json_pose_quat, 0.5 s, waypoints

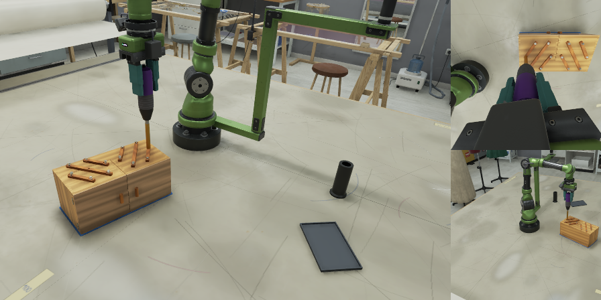R 302 56 1052, 0 2 -100, 100 -9 0, 37. Camera 879 607 1348, -75 -42 -51, -52 85 6
{"arm": {"position": [0.302, 0.056, 1.052], "rotation": [0.008, -0.738, -0.675, -0.008], "gripper": 0.037}}

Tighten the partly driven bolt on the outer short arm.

{"arm": {"position": [0.301, 0.069, 1.069], "rotation": [0.008, -0.738, -0.675, -0.012], "gripper": 0.027}}
